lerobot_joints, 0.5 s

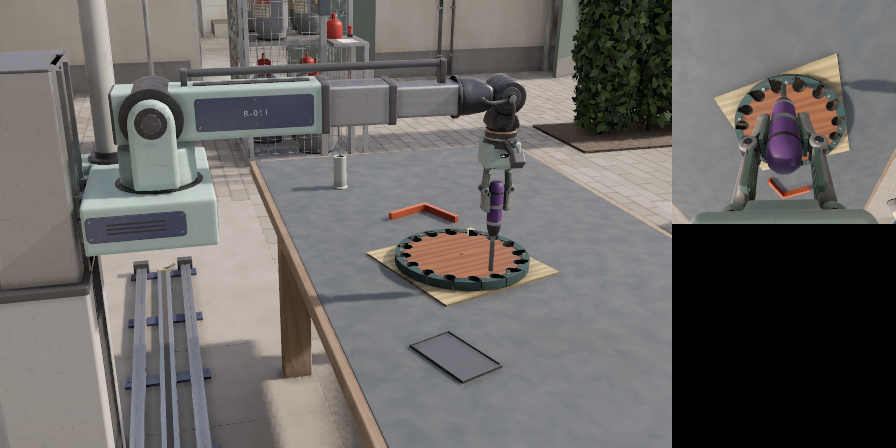R joints 2 90 110 110 0 -90 88, 729 -27 200, 0 0 -100, -100 1 0, 32. Torso joints 695. Base. Camera 83 -1375 728, 21 91 -37, 97 -22 -1
{"j1.pos": 2.1, "j2.pos": 90.2, "j3.pos": 110.1, "j4.pos": 110.1, "j5.pos": -0.1, "j6.pos": -90.1, "j7.pos": 88.3, "grip.pos": 33, "t1.pos": 694.8, "forward.pos": 0.0, "left.pos": 0.0, "turn_left.pos": 0.0}

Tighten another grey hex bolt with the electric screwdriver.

{"j1.pos": 1.0, "j2.pos": 90.3, "j3.pos": 133.2, "j4.pos": 133.3, "j5.pos": 0.0, "j6.pos": -90.3, "j7.pos": 89.4, "grip.pos": 23, "t1.pos": 695.1, "forward.pos": 0.0, "left.pos": 0.2, "turn_left.pos": 0.0}
